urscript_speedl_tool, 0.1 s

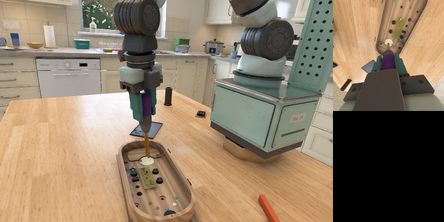R -44 188 488, 8 99 12, -66 14 -74, 34. Camera 370, 2 35 94, 100 -7 0

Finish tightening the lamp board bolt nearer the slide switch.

speedl(in_tool([-0.029, -0.007, 0.014, -0.30, 0.08, 0.72]), a=5)
rq_move(255)
